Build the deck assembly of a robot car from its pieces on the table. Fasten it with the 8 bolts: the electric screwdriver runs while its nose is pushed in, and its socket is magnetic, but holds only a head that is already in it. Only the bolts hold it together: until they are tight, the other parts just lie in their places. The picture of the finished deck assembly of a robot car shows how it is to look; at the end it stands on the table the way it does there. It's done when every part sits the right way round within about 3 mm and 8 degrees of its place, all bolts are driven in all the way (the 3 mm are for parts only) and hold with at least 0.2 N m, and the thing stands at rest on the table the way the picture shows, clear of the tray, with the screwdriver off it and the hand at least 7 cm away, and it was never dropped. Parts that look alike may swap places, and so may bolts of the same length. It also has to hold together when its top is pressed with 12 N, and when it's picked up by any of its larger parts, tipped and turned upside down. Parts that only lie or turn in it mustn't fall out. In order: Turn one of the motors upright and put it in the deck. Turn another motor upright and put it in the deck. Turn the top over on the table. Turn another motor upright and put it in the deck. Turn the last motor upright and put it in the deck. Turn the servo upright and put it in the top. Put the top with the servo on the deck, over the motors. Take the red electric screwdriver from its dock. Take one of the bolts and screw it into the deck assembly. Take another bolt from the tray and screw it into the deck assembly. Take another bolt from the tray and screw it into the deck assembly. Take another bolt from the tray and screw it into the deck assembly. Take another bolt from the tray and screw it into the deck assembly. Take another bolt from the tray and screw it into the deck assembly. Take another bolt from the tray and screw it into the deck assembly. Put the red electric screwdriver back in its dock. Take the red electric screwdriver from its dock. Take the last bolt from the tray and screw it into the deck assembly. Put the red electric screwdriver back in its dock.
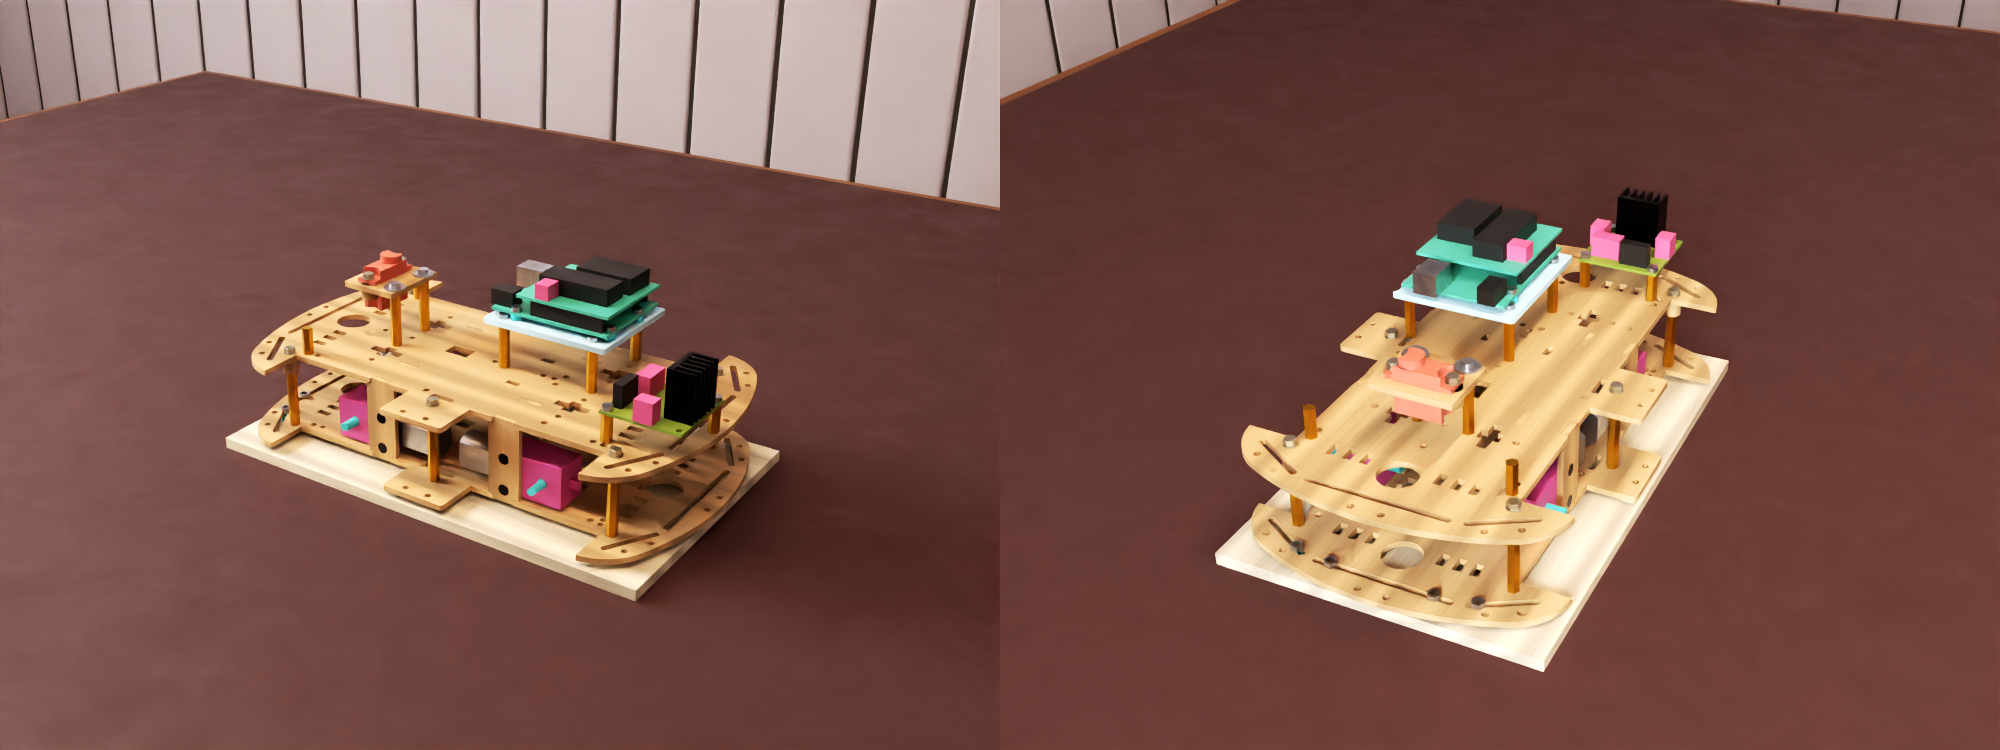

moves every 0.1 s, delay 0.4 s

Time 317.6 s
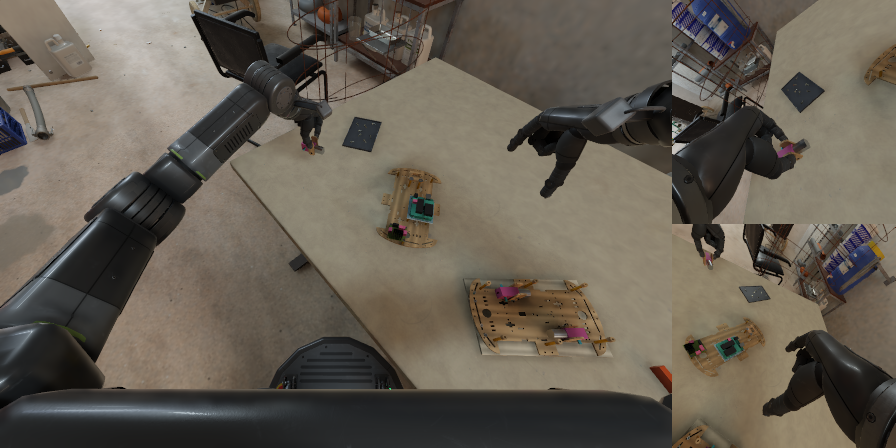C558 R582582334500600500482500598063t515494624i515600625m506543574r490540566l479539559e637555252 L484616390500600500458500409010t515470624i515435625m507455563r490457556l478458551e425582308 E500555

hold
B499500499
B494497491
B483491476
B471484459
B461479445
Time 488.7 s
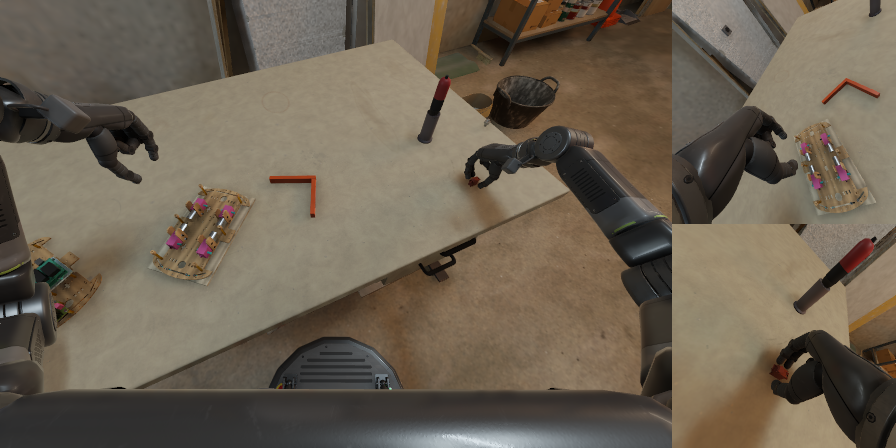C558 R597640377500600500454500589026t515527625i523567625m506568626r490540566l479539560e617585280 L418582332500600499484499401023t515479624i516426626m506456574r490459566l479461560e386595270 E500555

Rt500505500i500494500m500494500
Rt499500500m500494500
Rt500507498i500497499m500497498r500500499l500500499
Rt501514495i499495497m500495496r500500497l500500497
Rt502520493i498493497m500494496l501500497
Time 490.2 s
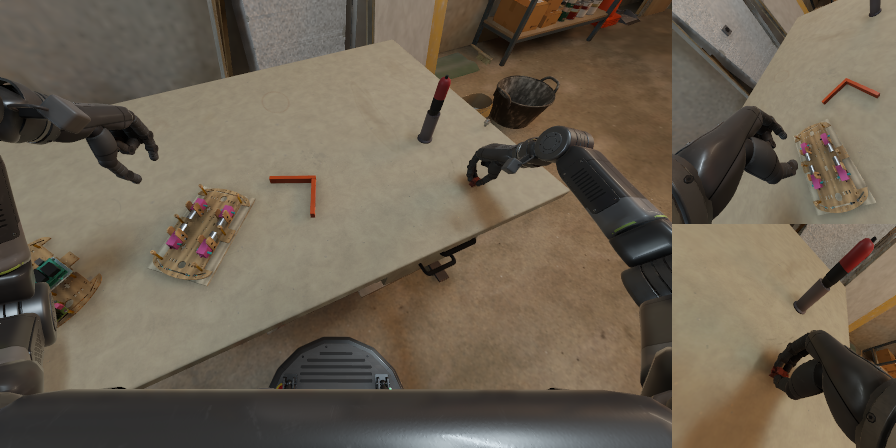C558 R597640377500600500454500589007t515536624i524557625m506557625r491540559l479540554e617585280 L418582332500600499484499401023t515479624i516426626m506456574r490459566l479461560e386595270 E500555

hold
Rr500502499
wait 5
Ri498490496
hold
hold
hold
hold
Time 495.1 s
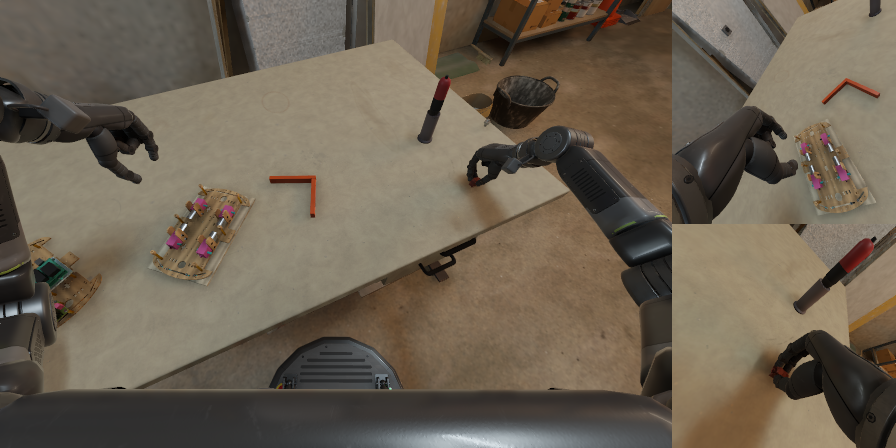C558 R597640377500600500454500589007t515535624i523557625m506557625r490543556l478542551e617585280 L418582332500600499484499401023t515479624i516426626m506456574r490459566l479461560e386595270 E500555

R499480500
R499483499
R499490499
hold
hold
hold
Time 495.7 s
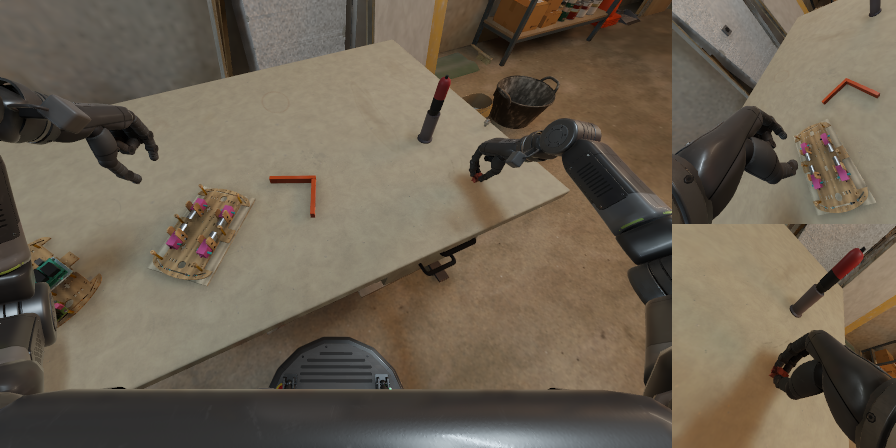C558 R597634377500600500454500589007t515535624i523557625m506557625r490543556l478542551e618583280 L418582332500600499484499401023t515479624i516426626m506456574r490459566l479461560e386595270 E500555

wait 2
B500502503
B499508515
B498516532
B497525548
B496530558
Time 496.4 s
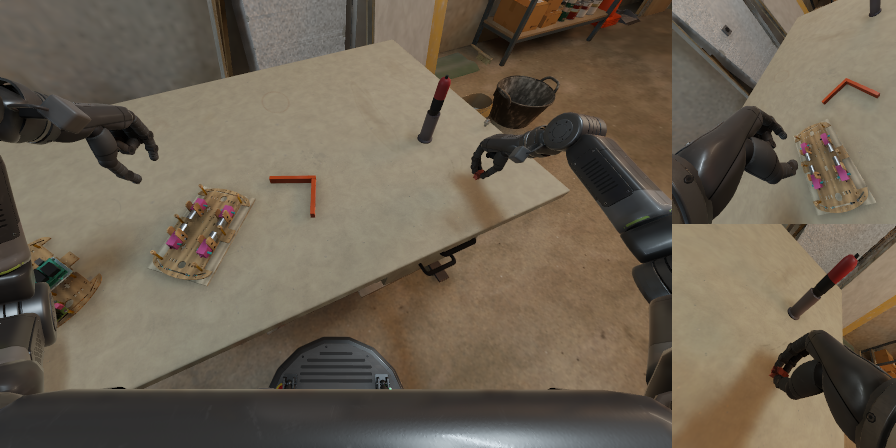C558 R597632377500600500454500589007t515535624i523557625m506557625r490543556l478542551e618582280 L418582332500600499484499401023t515479624i516426626m506456574r490459566l479461560e386595270 E500555

B495533563
B494534564
B495530558
B496524547
B498516532
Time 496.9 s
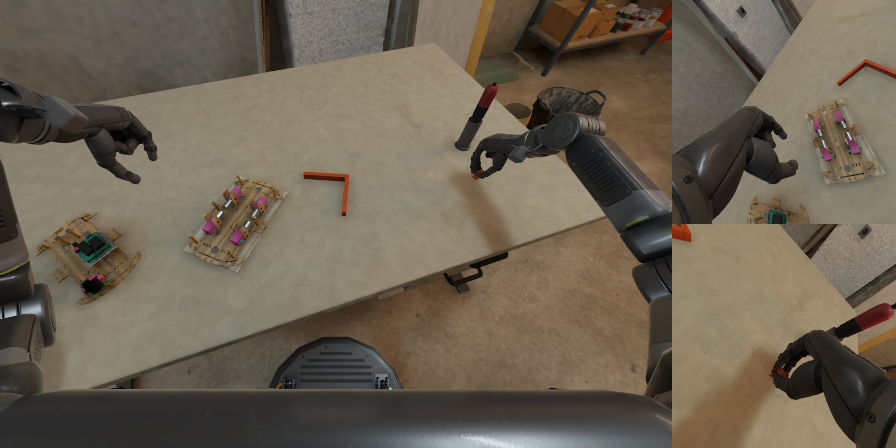C558 R596632377500600500454500589007t515535624i523557625m506557625r490543556l478542551e618582280 L417582332500600499484499401023t515479624i516426626m506456574r490459566l479461560e386595269 E500555

B499507515
R503501500501500501500 B501505511
B503512522
B504521540
B505529554
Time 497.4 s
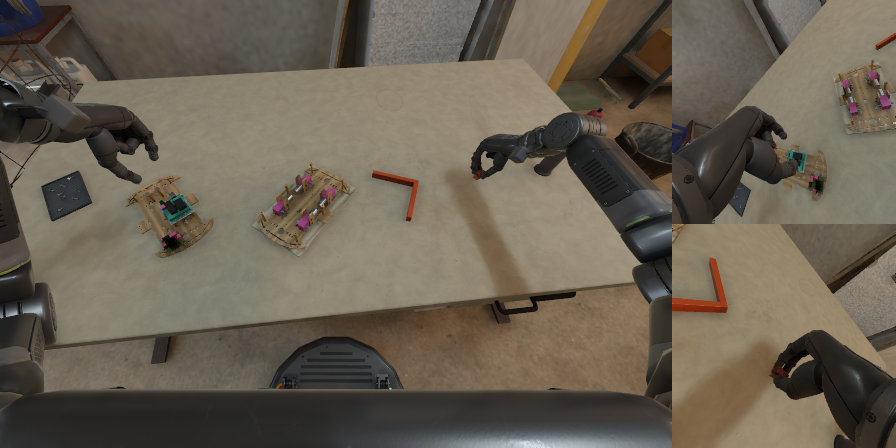C558 R598632377501600500454501589007t515535624i523557625m506557625r490543556l478542551e619582280 L418582332501600500484500401023t515479624i516426626m506456574r490459566l479461560e388595270 E500555

B506533562
B506535565
B506532560
B505527551
R503499498 B503519537
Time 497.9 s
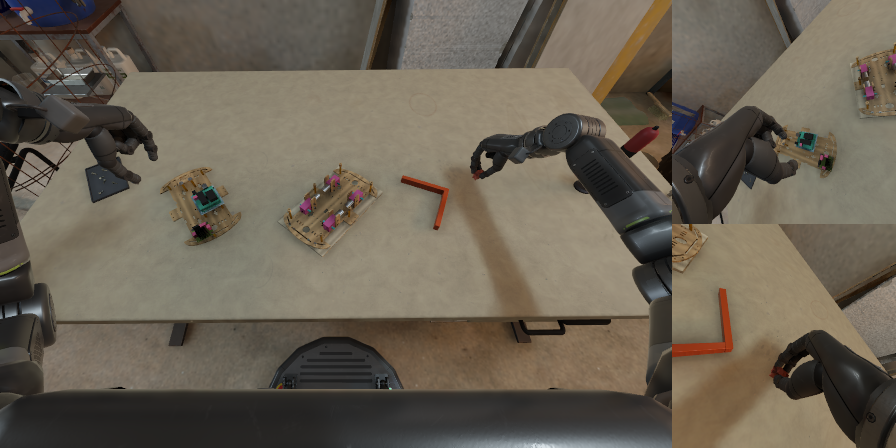C558 R596633377500600500454499589007t515535624i523557625m506557625r490543556l478542551e617582280 L417582332500600499484499401023t515479624i516426626m506456574r490459566l479461560e385595270 E500555

B502511521
B502505511
B505507517
B509515533
B513523549
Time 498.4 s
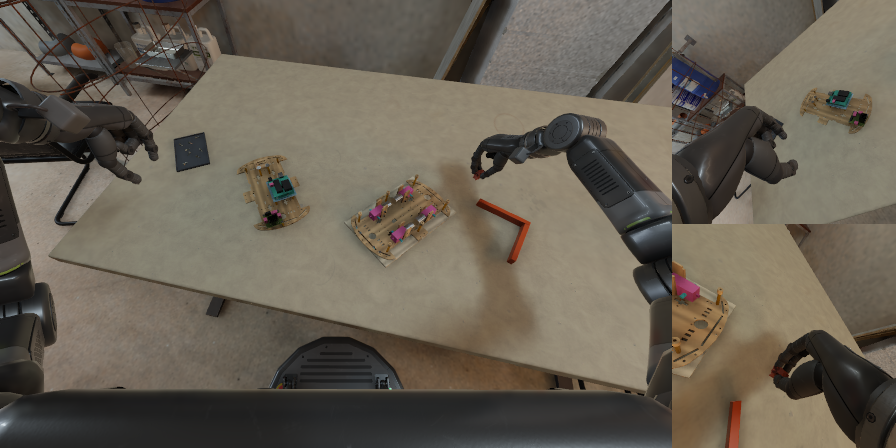C558 R597632377500600500454500589007t515536624i523557625m506557625r490543556l478542551e619582279 L418582331501600499484500401023t515479624i516426626m506456574r490459566l479461560e388595270 E500555

B516529560
B517531564
B516531562
B514527555
B511520542
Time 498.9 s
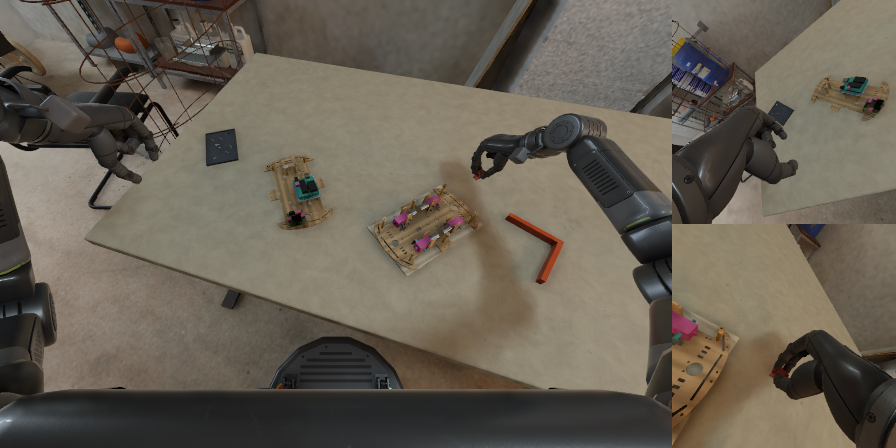C558 R596633377499600501454499589007t515536624i523557625m506557625r490543556l478542551e616582280 L417581332500600500484500401023t515479624i516426626m506456574r490459566l479461560e384595271 E500555

B507512527
B504505512
B505504513
B511509528
B518516545
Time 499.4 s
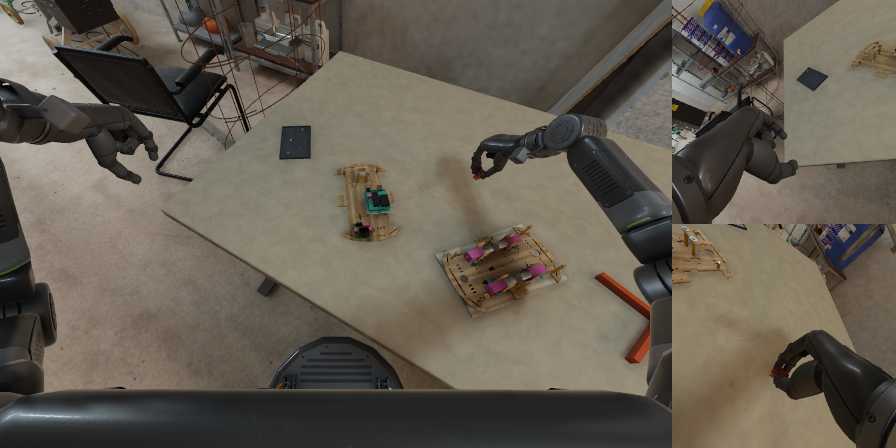C558 R597632377500600500454500589007t515536624i523557625m506557625r490543556l478542551e619582279 L418582331501600499484499401023t515479624i516426626m506456574r490459566l479461560e387595269 E500555

B523521557
B525524562
B525524564
B523521558
B519517548
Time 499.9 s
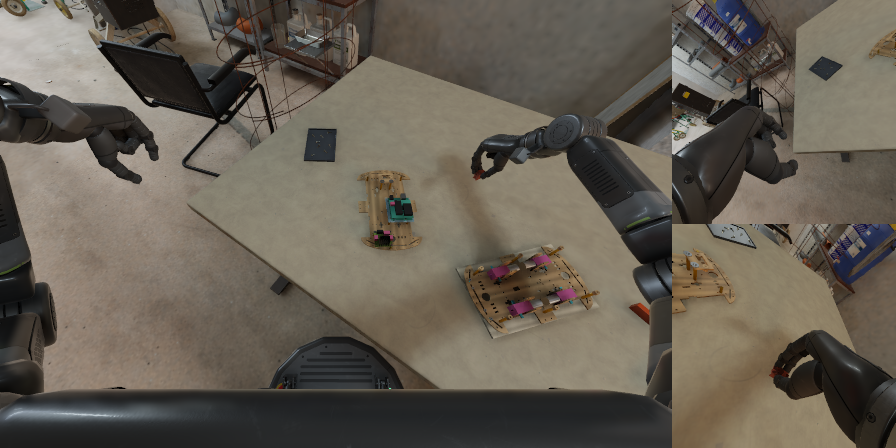C558 R596632378499600501454499589007t515536624i523557625m506557625r490543556l478542551e616582281 L417581332500600500484500401023t515479624i516426626m506456574r490459566l479461560e384595272 E500555

B512511532
B505505515
hold
hold
hold
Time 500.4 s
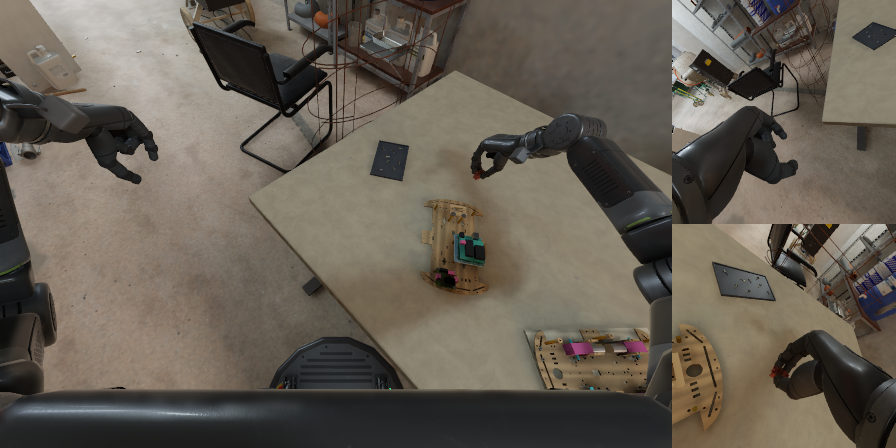C558 R597632377500600500454500589007t515536624i523557625m506557625r490543556l478542551e619582279 L418582331501600499484499401023t515479624i516426626m506456574r490459566l479461560e387595269 E500555

hold
hold
hold
hold
hold
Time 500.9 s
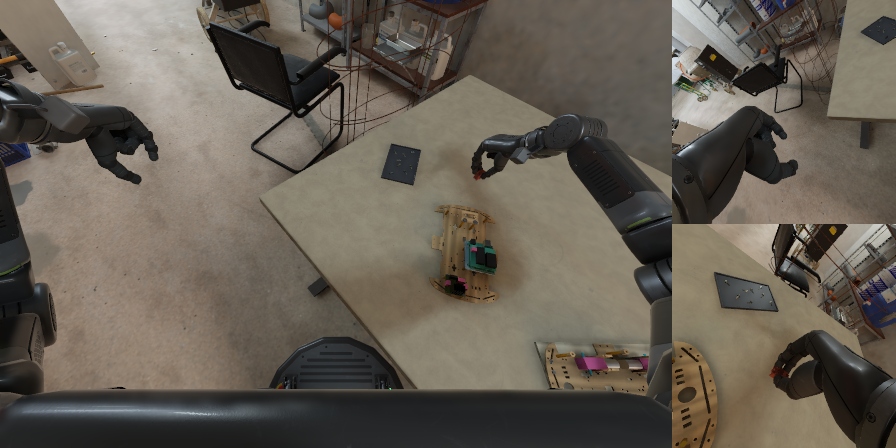C558 R597632377500600500454500589007t515536624i523557625m506557625r490543556l478542551e618582280 L418582332500600500484500401023t515479624i516426626m506456574r490459566l479461560e386595270 E500555

hold
Rt502516494
hold
hold
hold
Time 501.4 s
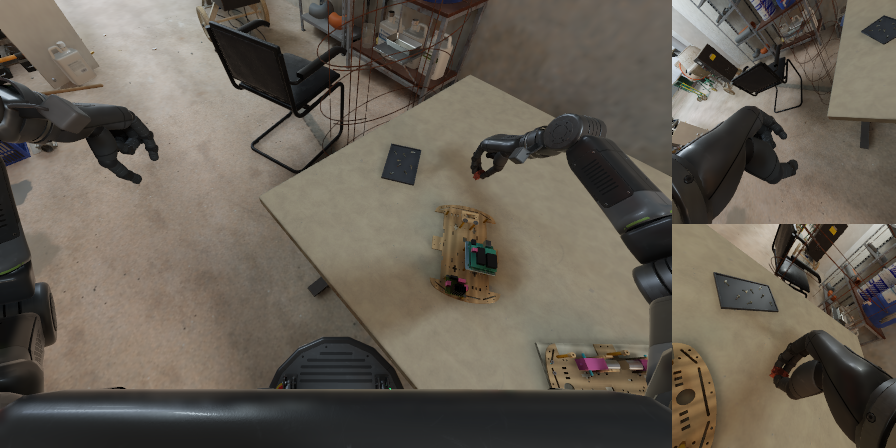C558 R597632377500600500454500589007t515536624i523557625m506557625r490543556l478542551e618582280 L418582332500600499484499401023t515479624i516426626m506456574r490459566l479461560e386595270 E500555

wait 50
Rt502516495
hold
hold
hold
hold
hold
hold
hold
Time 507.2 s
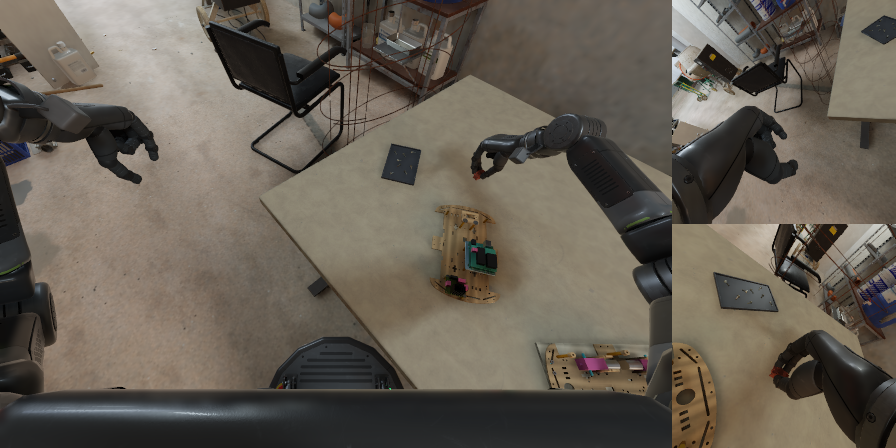C558 R597632377500600500454500589007t515535624i523557625m506557625r490543556l478542551e618582280 L418582332500600499484499401023t515479624i516426626m506456574r490459566l479461560e386595270 E500555

hold
R500497499
R500488499
R501476499m500493497
R500463499
R499455500
R499451500
R500453499
R500462498
R499472499
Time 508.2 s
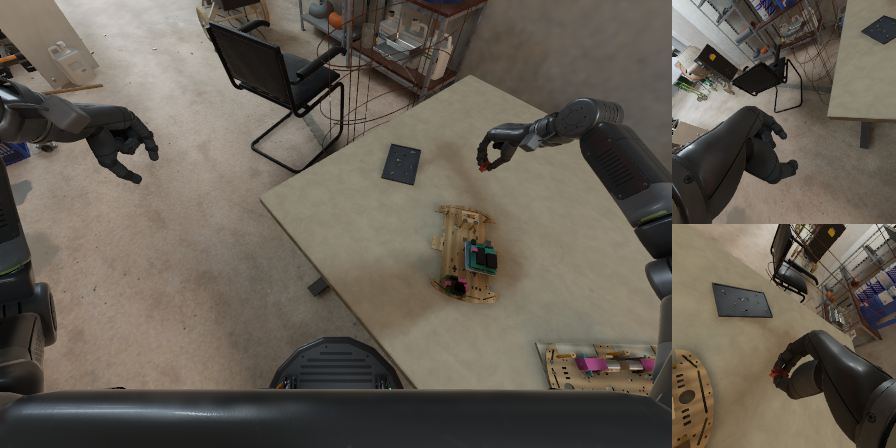C558 R597622377500600501454500589007t515535624i523557625m506557625r490543556l478542551e620579280 L418582332500600499484499401023t515479624i516426626m506456574r490459566l479461560e386595270 E500555

R499484499
hold
hold
hold
hold
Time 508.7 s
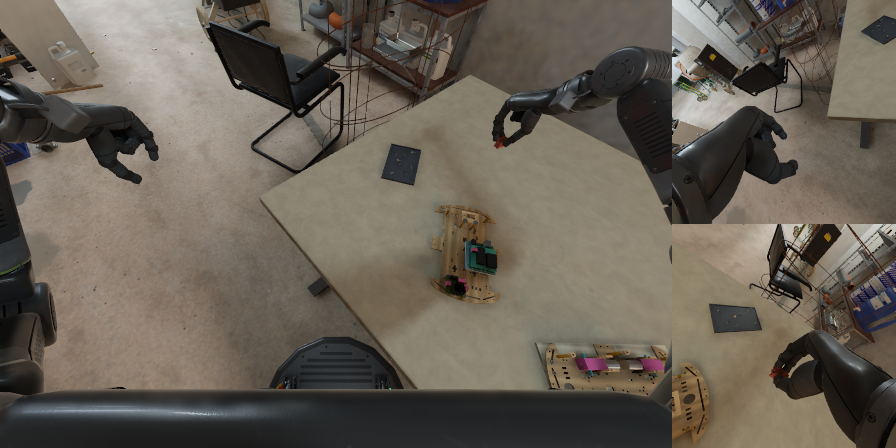C558 R597603377500600501454499589007t515535624i523557625m506557625r490543556l478542551e621572282 L418582332500600499484499401023t515479624i516426626m506456574r490459566l479461560e386595270 E500555

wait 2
R499500499500498500500
R496501497500495500500e501497500
R493502496500492500500
R490503494500488500500
R487505492500484500500e500498501
R485507490500481500500
R485507489500478500500e500495503
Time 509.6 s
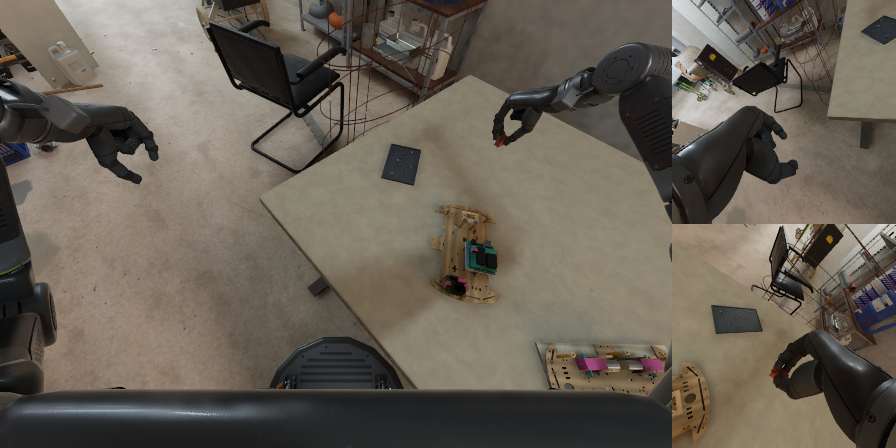C558 R596603377500600500452500588007t515535624i523557625m506557625r490543556l478542551e621572282 L418582332500600499484499401023t515479624i516426626m506456574r490459566l479461560e386595270 E500555

R484508488500474500500e498494505
R485506486500471500500e497492508
R484506485500469500500e495492510
R485506483500466500500e493491512
R487505482500463500500e491489515
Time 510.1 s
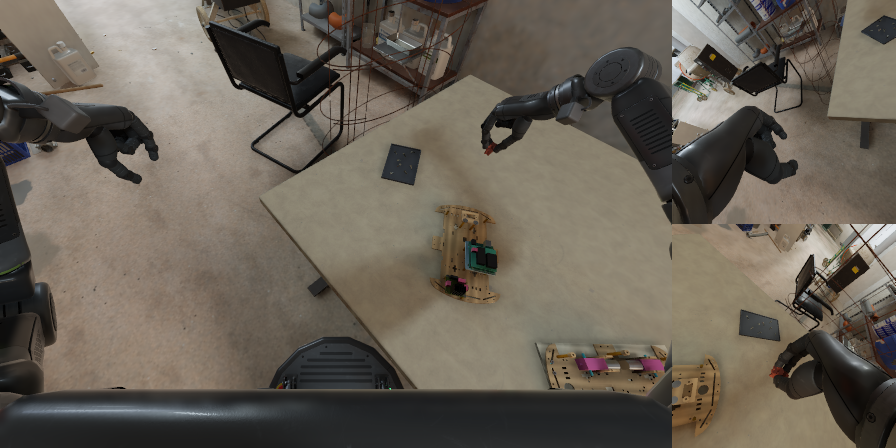C558 R590606373500600500429500570007t515535624i523557625m506557625r490543556l478542551e621571283 L418582332500600499484499401023t515479624i516426626m506456574r490459566l479461560e386595270 E500555

R489503481500461500500e489486517
R490502480499459500500e488484519
R493500480500458500500e487482519
R496499480500457500500e487481518
R498495480500458500500e487477516
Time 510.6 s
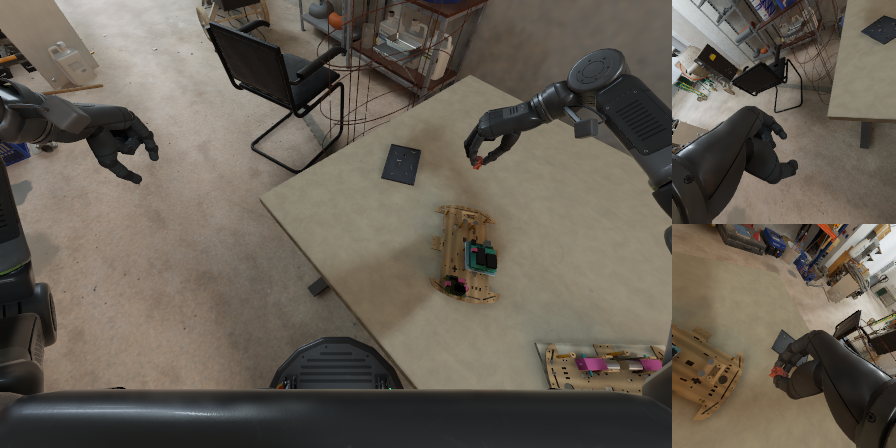C558 R583610365501600501402500520007t515535624i523557625m506557625r490543556l478542551e618566288 L418582332500600499484499401023t515479624i516426626m506456574r490459566l479461560e386595270 E500555

R501494481499461500500e489478513
R503491482499464500500e491477510
R504491482499467500500e494478507
R504489484500471500500t503517494e496477504
R505490485500475500500e497478502
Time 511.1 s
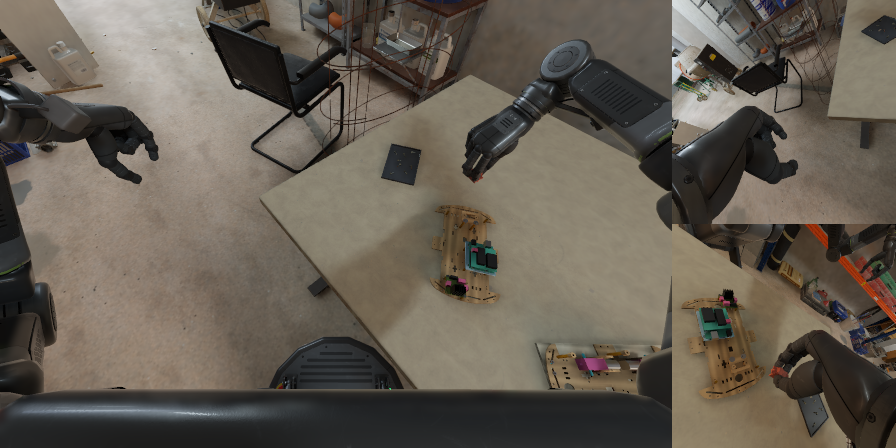C558 R580611354500600501414501449007t515535624i523557625m506557625r490543556l478542551e612557296 L418582332500600499484499401023t515479624i516426626m506456574r490459566l479461560e386595270 E500555

R505490488500479500500e498480500
R505491489500483499500e498483500
R504493491500487499500e499486499
R503493494500491500500
R502497495499494500500t502517494
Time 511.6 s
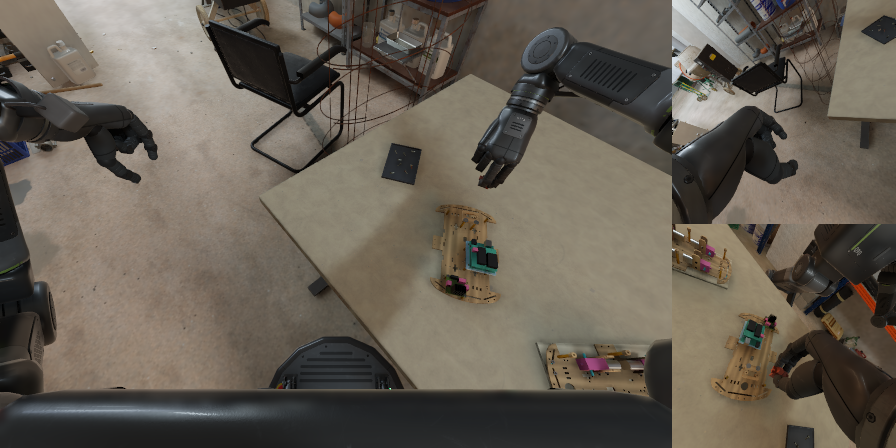C558 R583606346500600501454500411007t516535624i523557625m506557625r490543556l478542551e610545299 L418582331500600499484499401023t515479624i516426626m506456574r490459566l479461560e386595270 E500555

Re499496500
hold
hold
Ri499491497
hold
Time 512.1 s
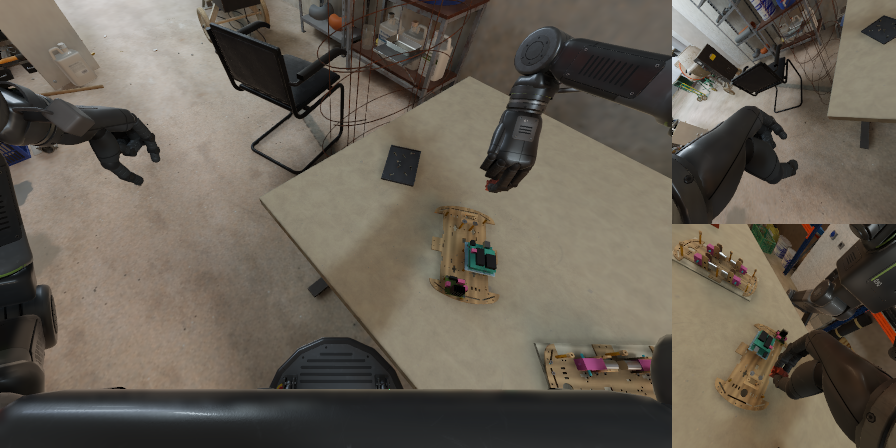C558 R585604343500600500474500403007t516535624i523557625m506557625r490543556l478542551e610540299 L418583332501600499484499401023t515479624i516426626m506456574r490459566l479461560e387595270 E500555

hold
R500499499
hold
R500501499
R500511499
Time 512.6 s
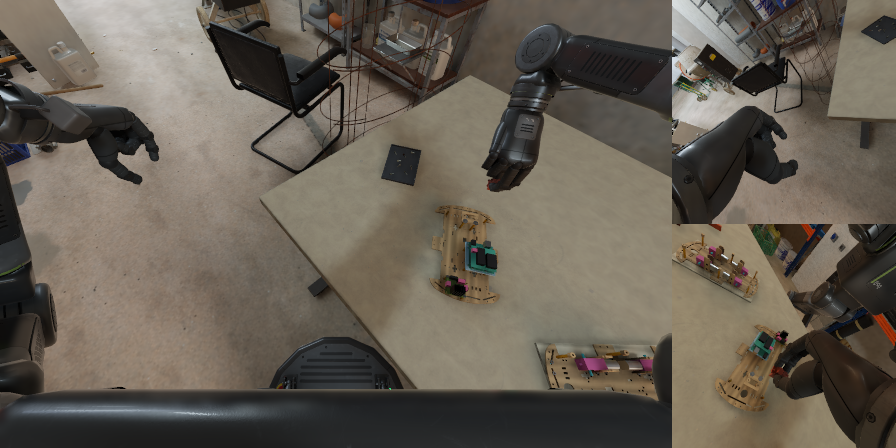C558 R585603343500600500475500403007t516536624i524557625m506557625r490543556l478542551e610539299 L418582332500600499484499401023t515479624i516426626m506456574r490459566l479461560e387595270 E500555

R500524500
R500537500
R500543500501500500500e495518506
R500537499
R500526498
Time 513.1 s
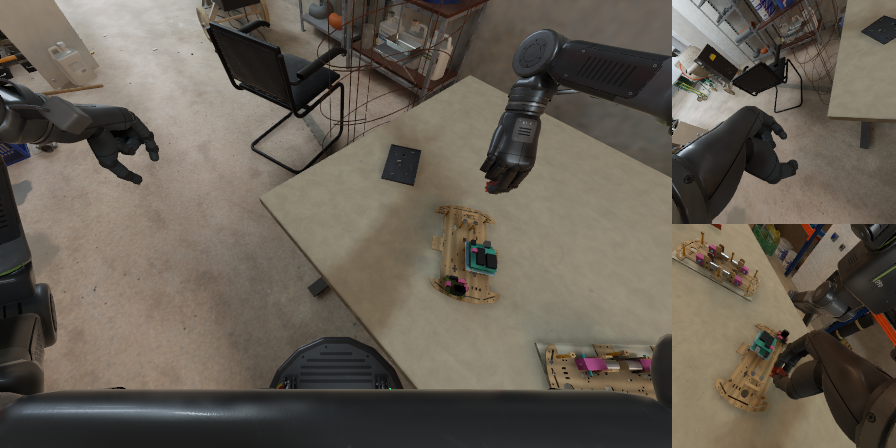C558 R585607343500600500475500403007t516535624i524557625m506557625r490543556l478542551e609540299 L418582332500600499484499401023t515479624i516426626m506456574r490459566l479461560e387595270 E500555

R500512497
R500503498
hold
hold
hold
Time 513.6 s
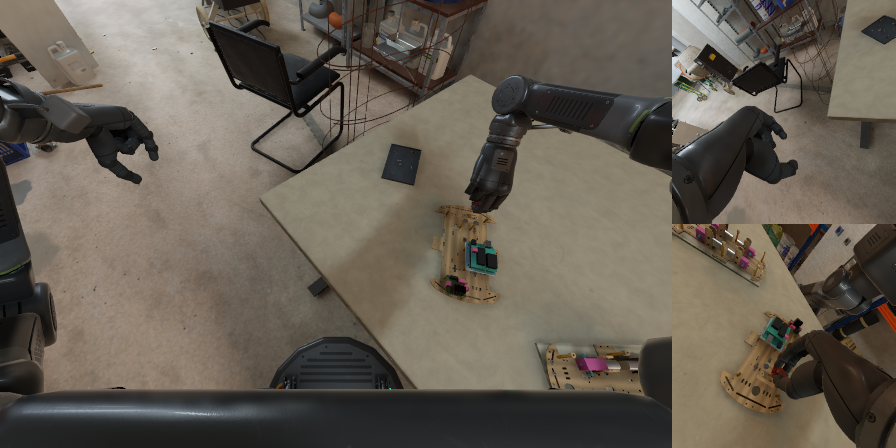C558 R585624343500600500474500403007t516535624i524557625m506557625r490543556l478542551e607548301 L418582332500600499484499401023t515479624i516426626m506456574r490459566l479461560e386595270 E500555

hold
hold
R500499499
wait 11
Ri498490496
hold
hold
hold
hold
hold
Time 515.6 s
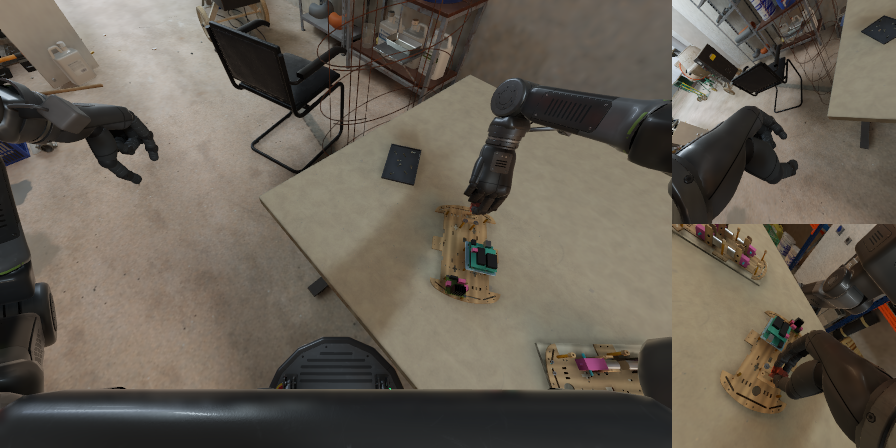C558 R585624343500600501475501403006t516535624i524557625m506557625r490543556l478542551e607548301 L418582332500600499484499401023t515479624i516426626m506456574r490459566l479461560e386595270 E500555

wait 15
Rt503517494
hold
hold
hold
Rt502517494
hold
hold
hold
hold
hold
hold
hold
hold
hold
hold
hold
hold
hold
hold
Ri497490496
hold
hold
hold
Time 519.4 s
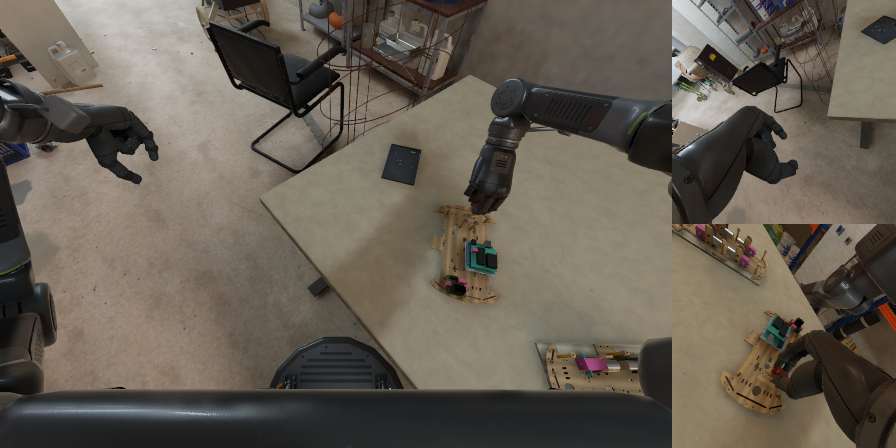C558 R585624343500600501475501403006t516535624i524557625m506557625r490543556l478542551e608548301 L418582332500600499484499401023t515479624i516426626m506456574r490459566l479461560e386595270 E500555

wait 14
R500500499501500501500
R501503496508499503500t501517494
R502505494515498506500i499491497
R502505493518498507500
R502506493517499507500t502517494
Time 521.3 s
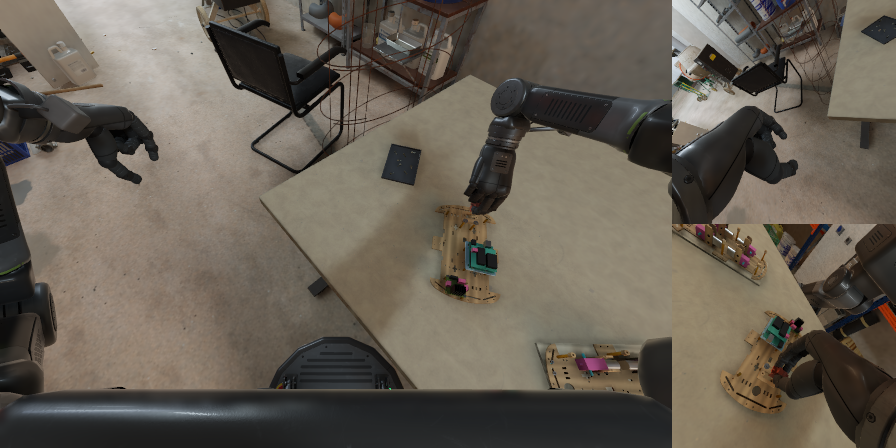C558 R585624343500600501475501403006t516535624i523557625m506557625r490543556l478542551e608548301 L418582332500600499484499401023t515479624i516426626m506456574r490459566l479461560e386595270 E500555

R501507495512499505500i498490496
R501506497506499503500e508499491
R500503499
hold
hold
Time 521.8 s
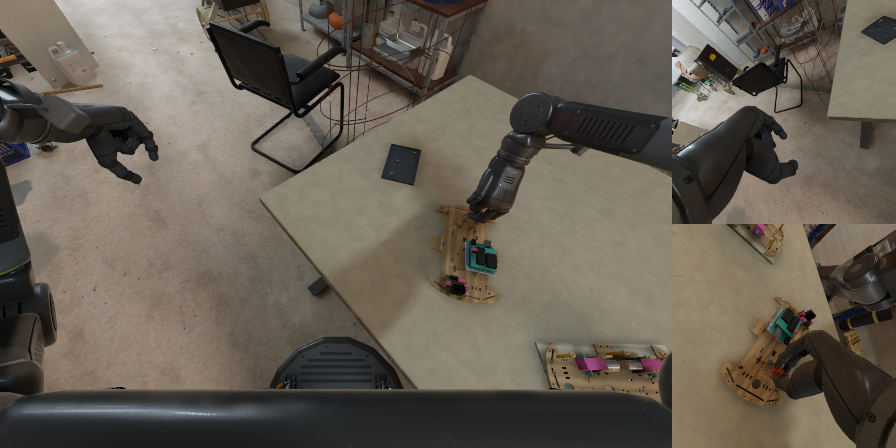C558 R585628341490596525476522405006t515535624i524557625m506557625r490543556l478542551e618548291 L418582332500600499484500401023t515479624i516426626m506456574r490459566l479461560e386595270 E500555

hold
hold
hold
hold
R500501499
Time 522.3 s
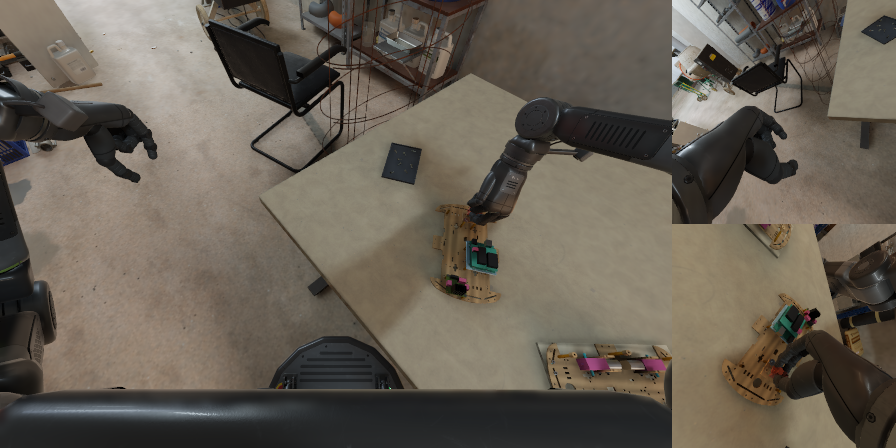C558 R585628341488595528476524406006t515535624i524556625m506557625r490543556l478542551e621547288 L418581331500600499484499401023t515479624i516426626m506456574r490459566l479461560e386594270 E500555

R500503499501500500500
R500503499
R500503499
hold
R500500498t503517494
R501500497
R502500497
